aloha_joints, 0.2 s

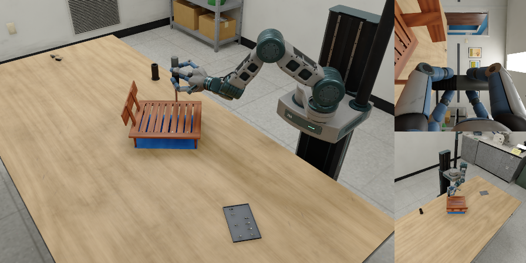R joints -44 94 49 106 48 -55 87, 434 -452 1001, 25 -97 -1, -68 -18 71, 42, tips 0 -31 156, 30 0 157, 0 30 157, -30 0 156. Torso joints 572. Base. Camera 1289 658 1746, -52 -60 -61, -75 66 0
[-0.772, 1.649, 0.863, 1.847, 0.836, -0.958, 1.524, 0.26, 0.000, -0.031, 0.156, 0.030, 0.000, 0.157, 0.000, 0.030, 0.157, -0.030, 0.000, 0.156, 0.572, 0.000, 0.000, 0.000]

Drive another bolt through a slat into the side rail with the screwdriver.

[-0.770, 1.648, 0.864, 1.846, 0.835, -0.960, 1.523, 0.17, 0.001, -0.013, 0.149, -0.011, 0.010, 0.131, 0.010, -0.012, 0.129, -0.001, 0.011, 0.141, 0.572, 0.000, 0.000, 0.000]
